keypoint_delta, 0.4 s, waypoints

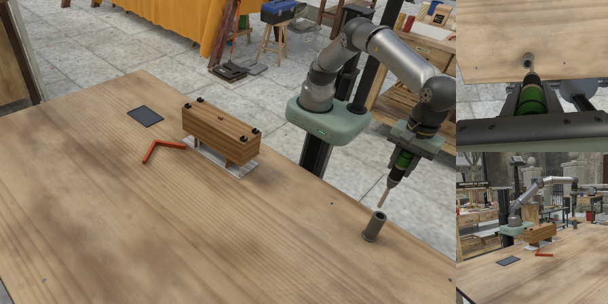R 486 572 642, 0 100 0, -73 0 68, 33. Base. Camera 1620, 4 65 76, 100 -6 0

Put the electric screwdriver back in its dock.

R512504492492500507507501494
